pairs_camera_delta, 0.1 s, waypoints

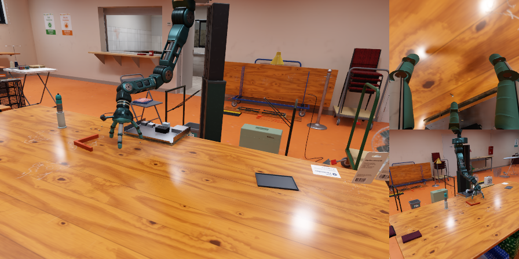R -346 46 1191, -5 94 34, -4 -34 94, 148, tips 0 -84 153, 73 42 153, -74 43 153. Base. Camera 494, 5 -94 -34

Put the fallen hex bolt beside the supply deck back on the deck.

position x=+18 y=-12 z=+5 rotation rx=+0.1 ry=-0.1 rz=+0.1 grip=-16 thumb thumb_x=+0 thumb_y=+12 thumb_z=+0 index index_x=-10 index_y=-6 index_z=+0 middle middle_x=+10 middle_y=-6 middle_z=+0 | base forward=+0 left=+0 turn_left=+0.0
